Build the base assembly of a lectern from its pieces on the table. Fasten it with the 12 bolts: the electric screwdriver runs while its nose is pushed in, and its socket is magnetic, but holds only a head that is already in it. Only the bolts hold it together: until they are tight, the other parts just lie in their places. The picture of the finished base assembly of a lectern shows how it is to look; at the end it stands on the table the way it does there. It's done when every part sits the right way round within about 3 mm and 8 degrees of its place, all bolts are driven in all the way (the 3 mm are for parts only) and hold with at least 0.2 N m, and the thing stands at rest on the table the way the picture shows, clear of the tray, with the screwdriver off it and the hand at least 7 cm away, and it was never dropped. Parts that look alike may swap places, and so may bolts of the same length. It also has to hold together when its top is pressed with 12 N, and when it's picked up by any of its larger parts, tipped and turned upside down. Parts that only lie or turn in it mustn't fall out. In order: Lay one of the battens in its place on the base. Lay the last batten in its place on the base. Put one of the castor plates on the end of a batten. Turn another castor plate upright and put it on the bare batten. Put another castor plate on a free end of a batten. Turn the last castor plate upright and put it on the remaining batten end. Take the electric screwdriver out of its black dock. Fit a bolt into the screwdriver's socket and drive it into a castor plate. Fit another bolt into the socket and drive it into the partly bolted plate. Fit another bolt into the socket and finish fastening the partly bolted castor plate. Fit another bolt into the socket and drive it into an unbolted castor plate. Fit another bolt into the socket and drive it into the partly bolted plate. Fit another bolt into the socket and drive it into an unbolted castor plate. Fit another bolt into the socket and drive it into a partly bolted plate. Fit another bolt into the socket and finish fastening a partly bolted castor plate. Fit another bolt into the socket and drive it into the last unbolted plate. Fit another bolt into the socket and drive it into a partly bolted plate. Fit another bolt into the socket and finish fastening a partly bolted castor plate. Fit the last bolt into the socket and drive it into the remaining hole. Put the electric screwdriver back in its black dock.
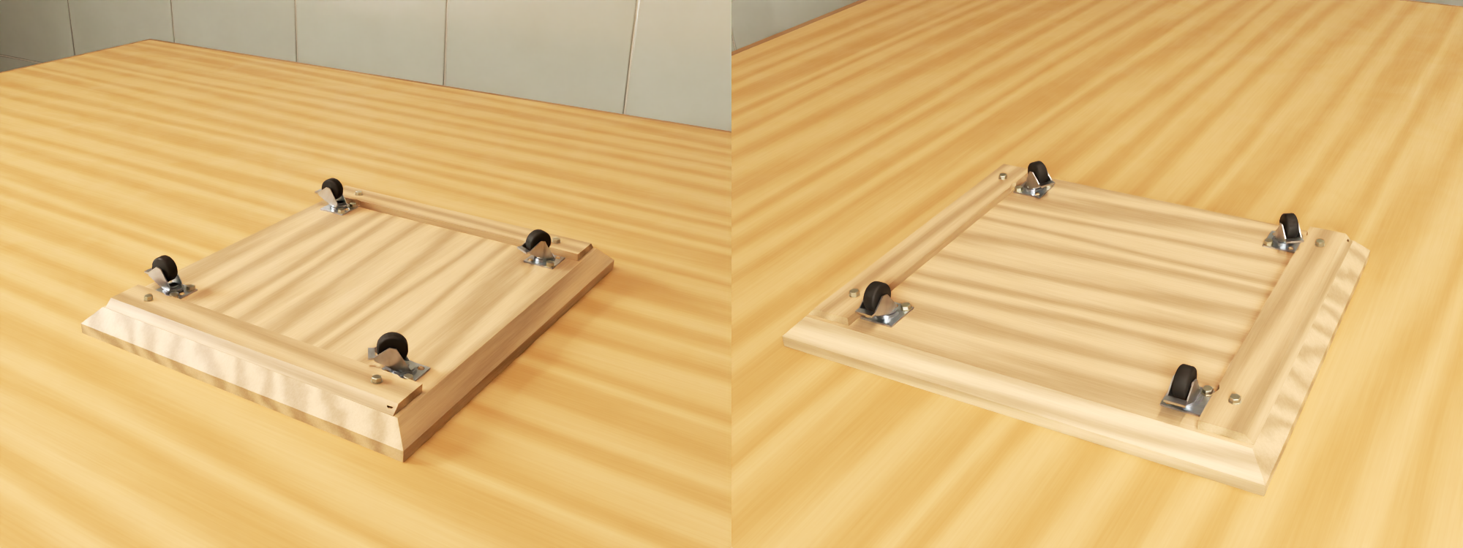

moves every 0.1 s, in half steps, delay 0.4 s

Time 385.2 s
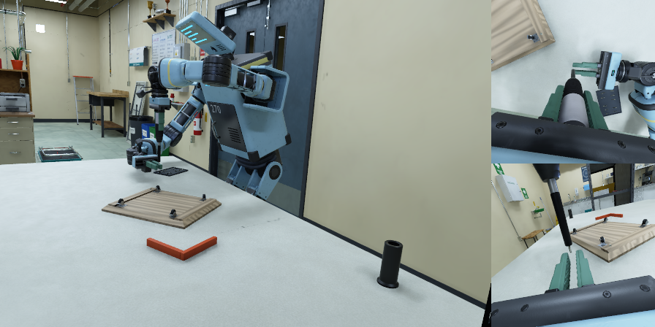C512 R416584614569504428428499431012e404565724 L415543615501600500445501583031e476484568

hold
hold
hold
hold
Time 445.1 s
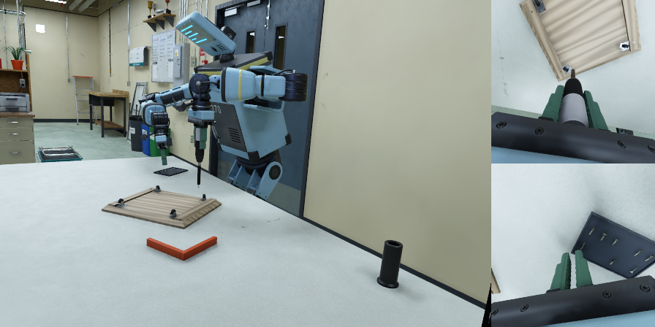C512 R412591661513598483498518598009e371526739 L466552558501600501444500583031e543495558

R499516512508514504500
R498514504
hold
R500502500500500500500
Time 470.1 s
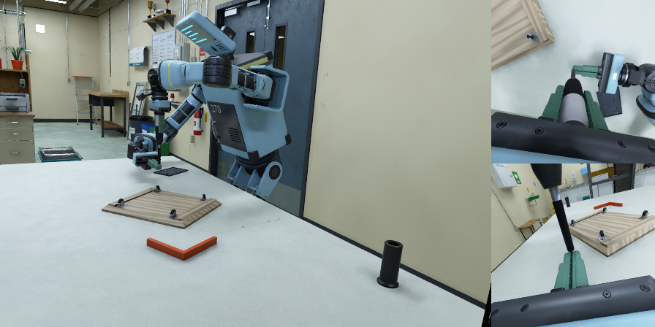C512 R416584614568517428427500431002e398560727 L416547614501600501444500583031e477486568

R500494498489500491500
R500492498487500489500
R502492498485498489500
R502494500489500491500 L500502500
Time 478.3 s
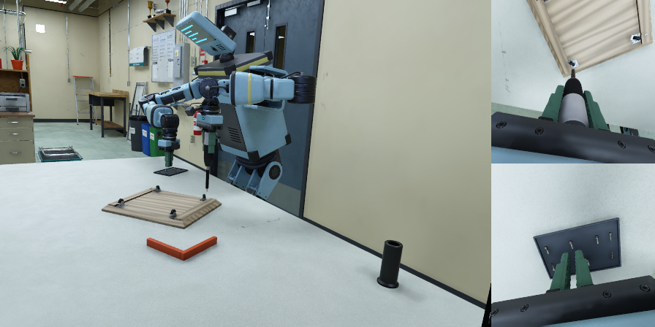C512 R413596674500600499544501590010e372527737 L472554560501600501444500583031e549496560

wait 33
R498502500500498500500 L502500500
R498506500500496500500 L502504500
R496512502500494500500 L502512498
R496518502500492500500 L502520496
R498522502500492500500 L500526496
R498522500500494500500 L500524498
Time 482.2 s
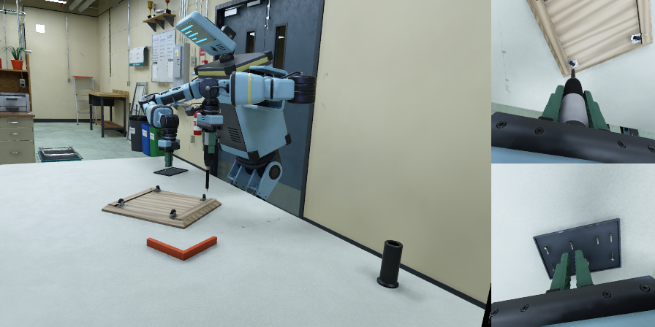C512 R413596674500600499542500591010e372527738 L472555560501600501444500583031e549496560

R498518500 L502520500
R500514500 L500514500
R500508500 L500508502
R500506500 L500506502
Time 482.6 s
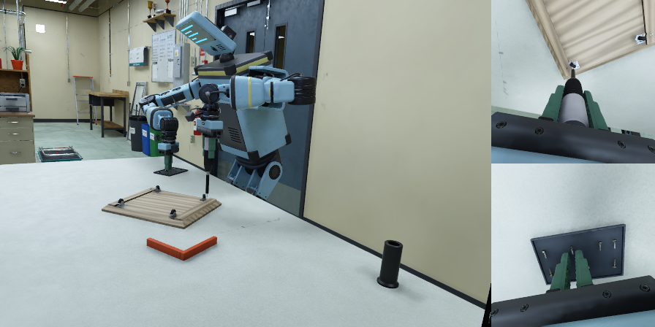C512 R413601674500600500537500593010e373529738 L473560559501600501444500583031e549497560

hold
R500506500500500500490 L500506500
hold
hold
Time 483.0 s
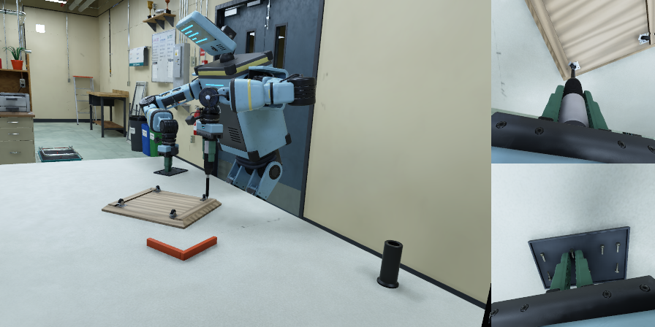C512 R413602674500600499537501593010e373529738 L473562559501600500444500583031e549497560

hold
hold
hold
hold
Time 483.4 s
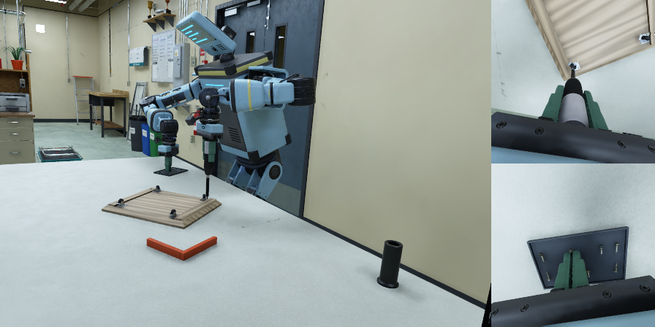C512 R413602674500600500537500593002e373529738 L473562559501600500444500583031e549497560

hold
hold
hold
hold
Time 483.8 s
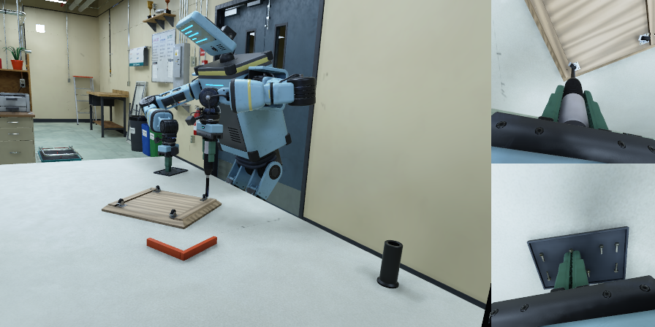C512 R413602674500600500537500593002e373529738 L473562559501600500444500583031e549497560

hold
hold
hold
hold
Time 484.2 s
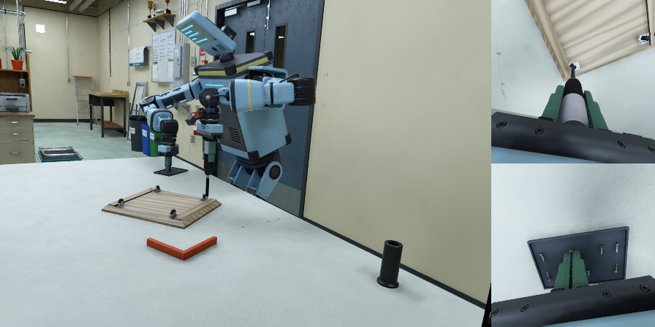C512 R413602674500600500537500593002e373529738 L473562559500600500444500583031e549497560

hold
hold
hold
hold
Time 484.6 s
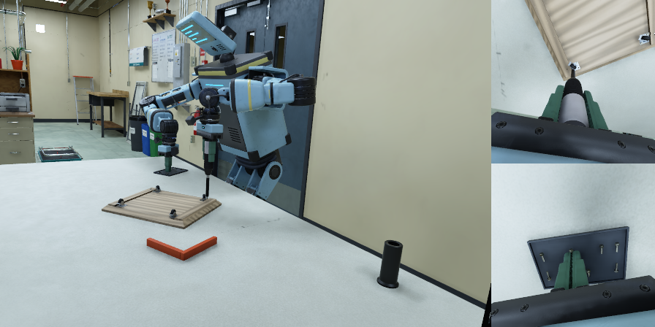C512 R413602674500600500537500593002e373529738 L473562559501600500444500583031e549497560

L498504502
L498500504
L500500506
L500502506
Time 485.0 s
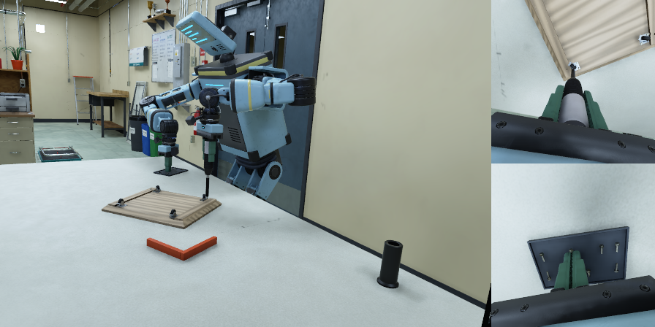C512 R413602674500600500537500593002e373529738 L473562559501600500444500583031e549497560

hold
hold
L498498500
L498498496
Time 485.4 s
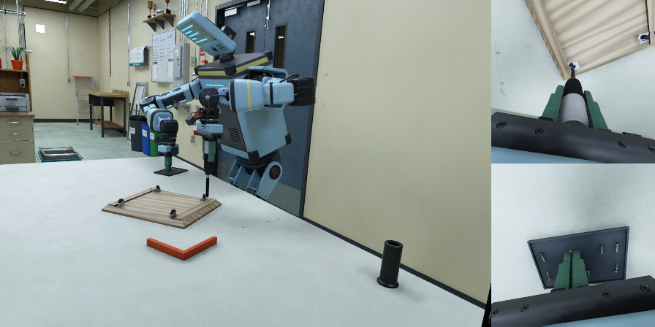C512 R413602674500600500537500593002e373529738 L473562560501600500444500583031e549497560

hold
L500498498
L500498500
L500500502
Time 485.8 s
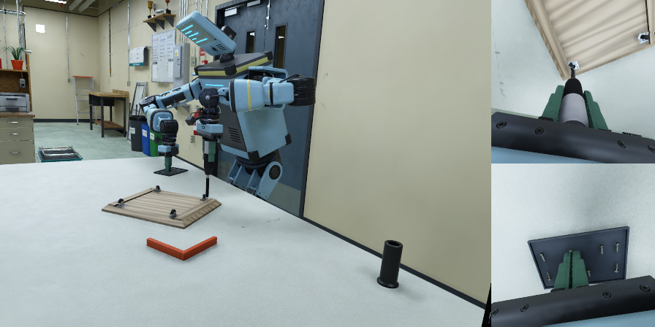C512 R413602674500600500537500593002e373529738 L473562560501600501444500583031e549497560

hold
hold
hold
hold
hold
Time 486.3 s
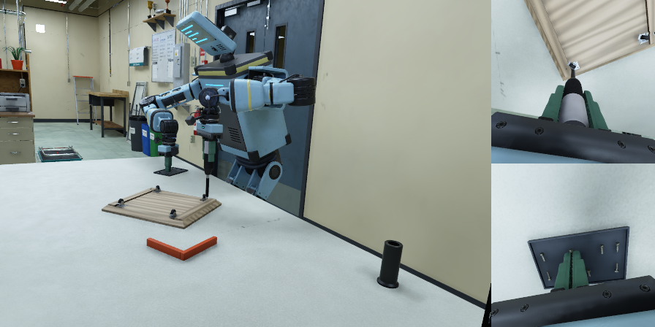C512 R413602674500600500537500593002e373529738 L473562560501600501444500583031e549497560

hold
hold
hold
hold
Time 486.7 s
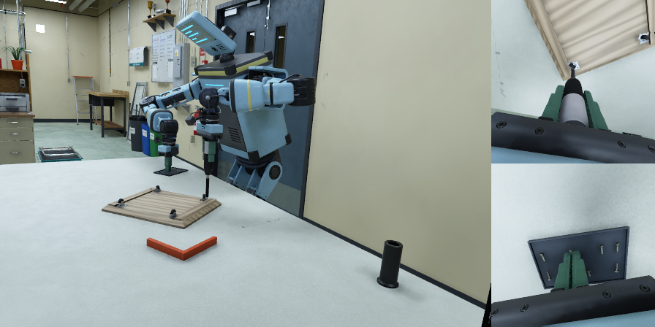C512 R413602674500600500537500593002e373529738 L473562560501600501444500583031e549497560

hold
hold
hold
hold
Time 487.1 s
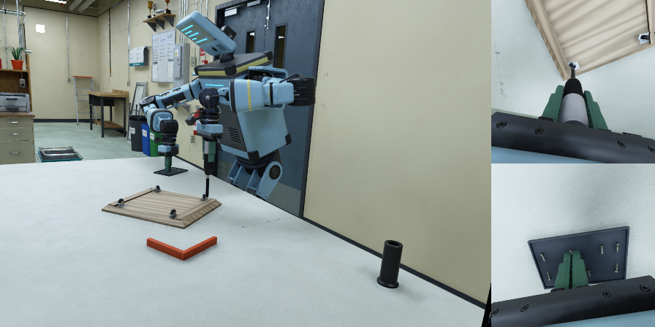C512 R413602674500600500537500593002e373529738 L473562560501600500444500583031e549497560

hold
hold
hold
hold
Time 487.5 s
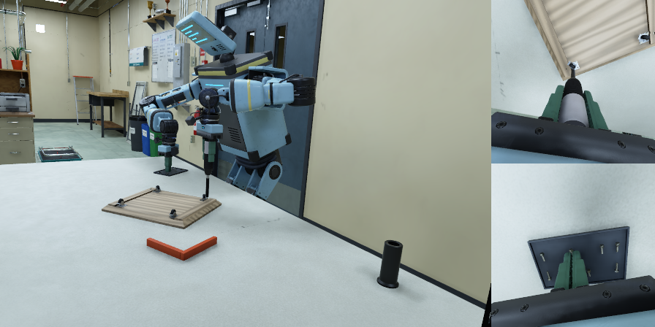C512 R413602674500600500537500593002e373529738 L473562560501600501444500583031e549497560

hold
hold
hold
hold
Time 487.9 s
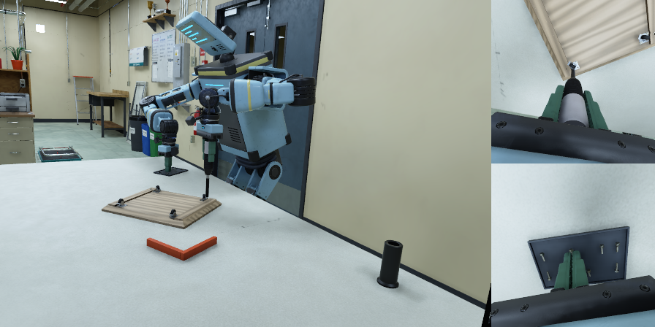C512 R413602674500600500537500593002e373529738 L473562560501600500444500583031e549497560

R498502500e498494496 L498504500
R498496500 L498508500
R500486496498496498500 L498510500
R502476492496490498500 L500510500
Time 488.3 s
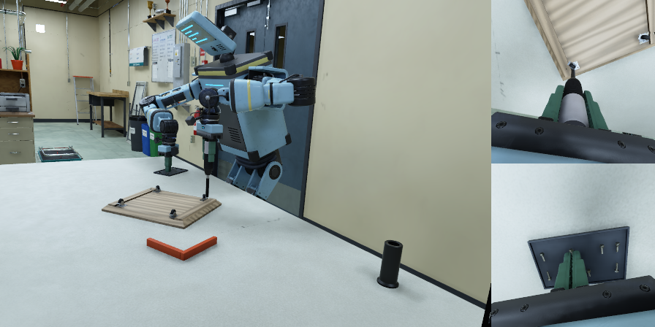C512 R413602674500600500537500593002e373529738 L473562560501600500444500583031e549497560

R503476484492480494500 L500514500
R502478474485468491500 L500518500
R500482464479456487500 L500518500
R501488456475448487500 L500518500
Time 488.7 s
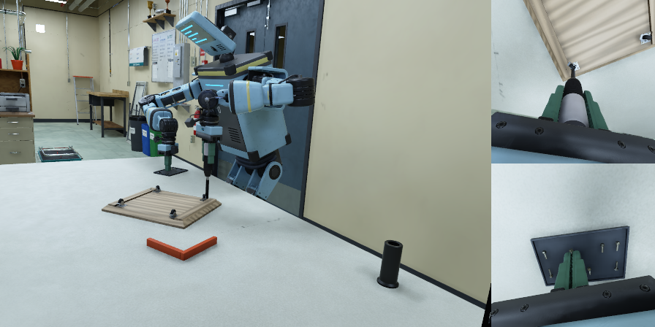C512 R413599673501600498534502594002e372527738 L472564560501600501444500583031e548498560

R503492452471444488500e496490506
R503494450467442490500
R503494450465442492500
R503494452464444494500
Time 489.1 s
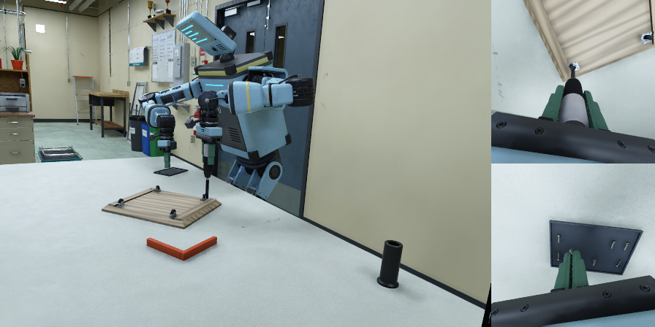C512 R413596666512598486504514599002e371525740 L472564560501600500444500583031e548498560

R503492452460446498500
R501492452458448501500e500504502 L502518500
R501490454456448503500 Le502496500
R503490454454450505500
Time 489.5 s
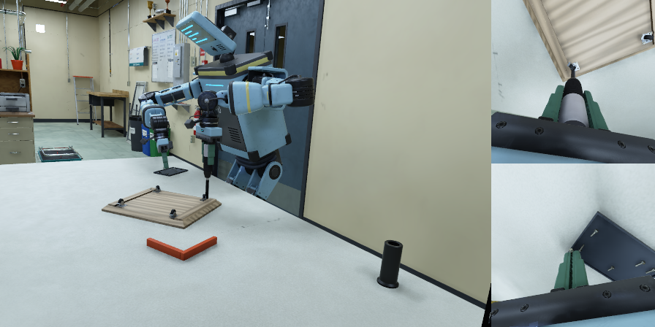C512 R414594656528591470464539585002e371524741 L472565560501600500444500583031e548498560

R503490454452452505500
R501490452450454507500
R501488452449458511500 L500518500
R503488452447460513500
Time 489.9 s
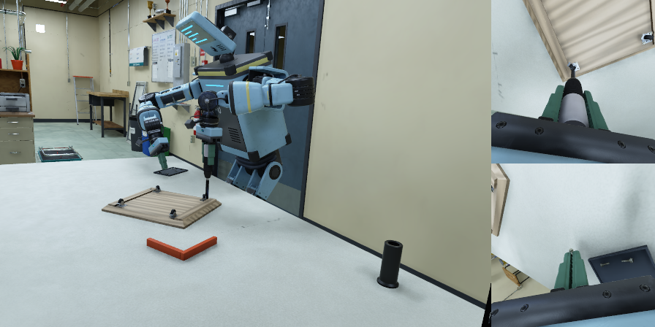C512 R415592646541579455437560549002e371526741 L472565560501600500444500583031e548497560

R503490454445462513500
R501490454443466515500 L502518500
R501488454441468518500
R501488452441472520500
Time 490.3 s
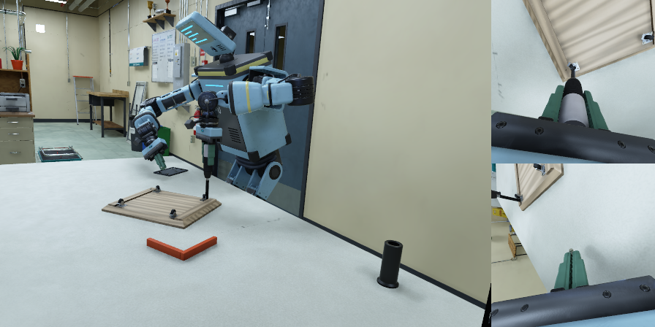C512 R415590635553563443424565501002e375535740 L472565560501600500444500583031e548497560

R501488454441474520500 L500518500
R499488454439478520500 L500518500
R499490458441482520500
R500490464449486517500
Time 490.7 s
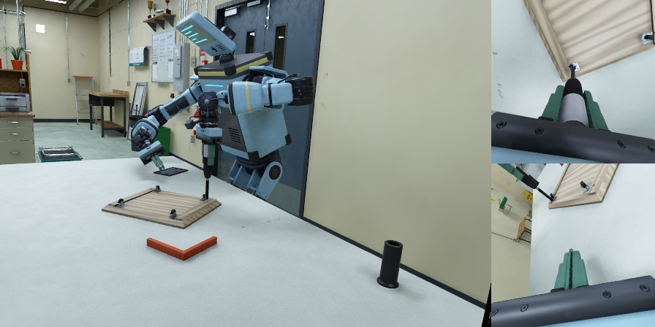C512 R416587625561543434422546458002e383548737 L472565560501600500444500583031e548497560

R500492472461490514500 L502518500
R501496480475494510500
R499498488486498505500
R500500494494500502500
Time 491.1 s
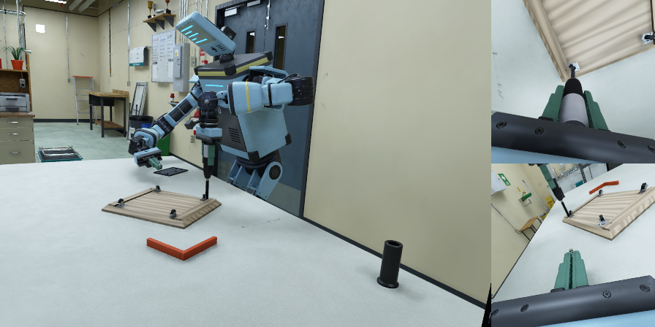C512 R416584617567522429426512434002e393558730 L472565560501600500444500583031e548497560

L502518500
hold
L500518500
L500520500
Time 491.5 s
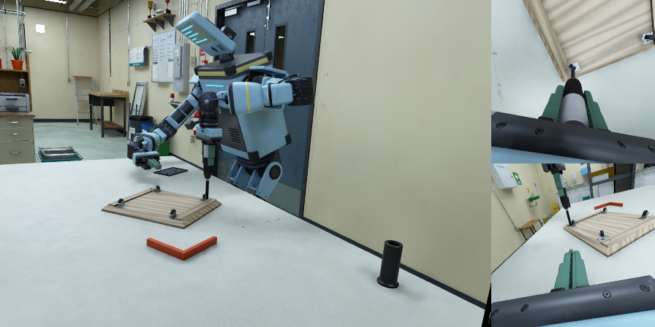C512 R416584614568516428428500431002e397560727 L472565560501600500444500583031e548497560

hold
hold
hold
hold
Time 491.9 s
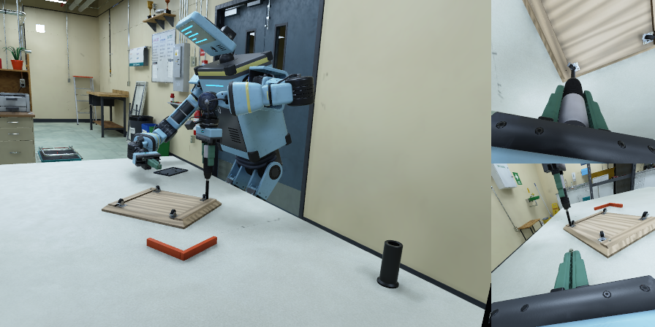C512 R416584614568516428428500431002e397560727 L472565560501600500444501583031e548497560

hold
hold
hold
hold
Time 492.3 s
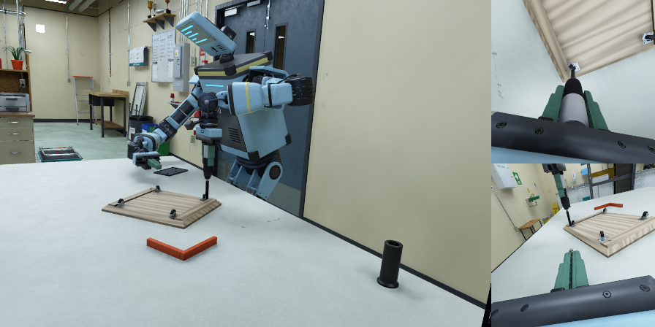C512 R416584614568516428428500431002e397560727 L472566560502600500444501583031e548497560

hold
hold
hold
hold
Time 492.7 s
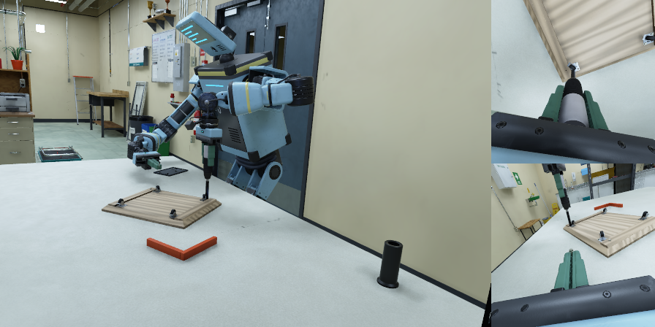C512 R416584614568516428428500431002e397560727 L472566560501600500444501583031e548497560

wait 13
L500516500
L502508498
L502498498
L502478500
L498462502
L492448508
L483446517
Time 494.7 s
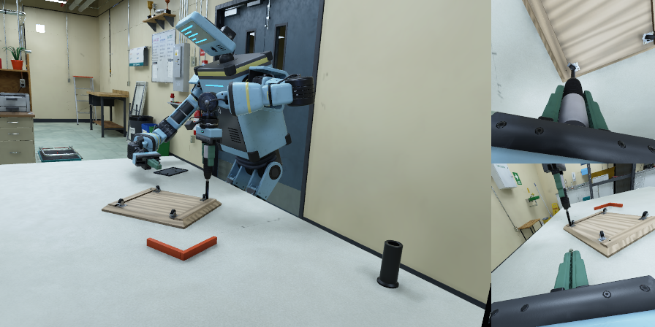C512 R416584614568516428428500431002e397560727 L472565560501600501444500583031e548497560

L466454532
L451464545
L439474558
L434478566e419478485
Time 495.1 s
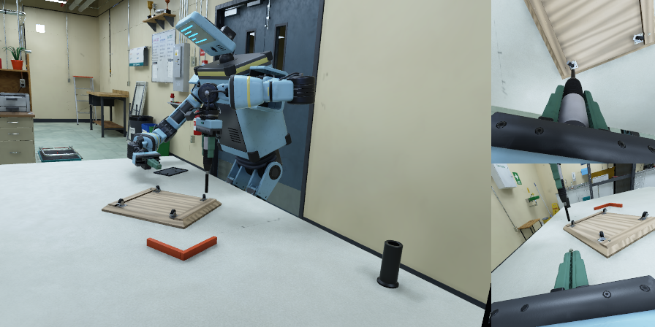C512 R416584614568516428428500431002e396560727 L471555561501600501444500583031e548496560

L432482570
L430482570
L428482570
L428482570
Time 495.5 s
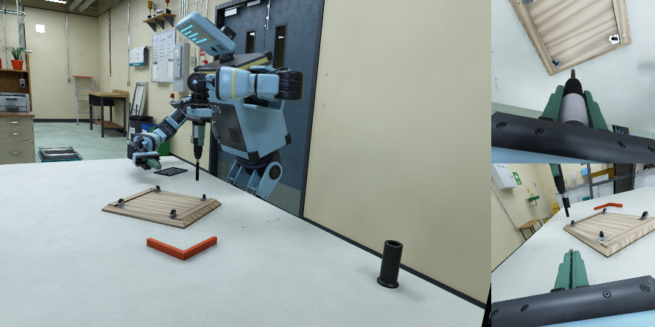C512 R416584614568516428428500431002e396560727 L458549573501600501444500583031e533492556

L426482569e403478514
L426482567
L428482566
L430484566
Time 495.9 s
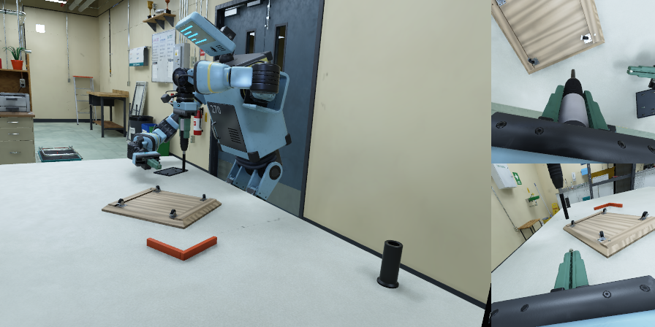C512 R416584614568516428428500431002e396560727 L443545588501600500444500583031e512488556

L430482562e414484535
L437486556
L451494545
L464496532
